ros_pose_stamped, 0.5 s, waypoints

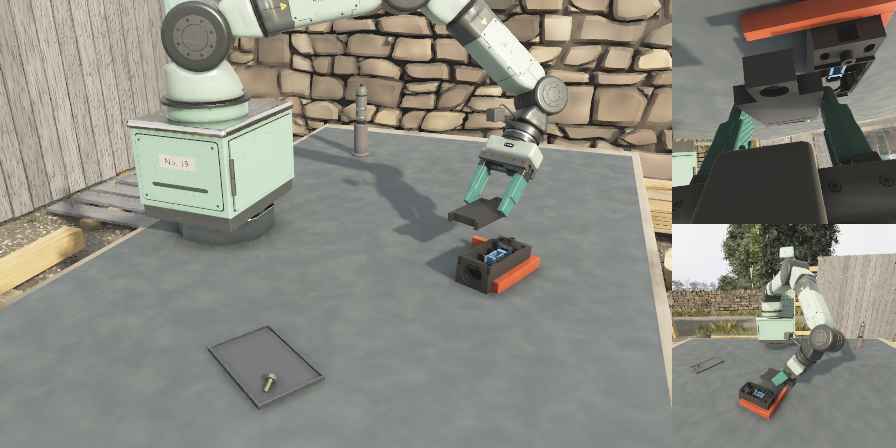R 508 78 95, -26 -61 -74, 92 -40 0, 60. Camera 638 -919 476, -36 84 -40, 92 39 -1
pose: {position: {x: 0.5081, y: 0.0776, z: 0.0951}, orientation: {x: 0.780, y: 0.513, z: -0.298, w: 0.198}}
gripper: {position: 0.0602}

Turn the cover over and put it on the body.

pose: {position: {x: 0.5245, y: 0.0349, z: 0.0916}, orientation: {x: 0.785, y: 0.508, z: -0.295, w: 0.198}}
gripper: {position: 0.0502}
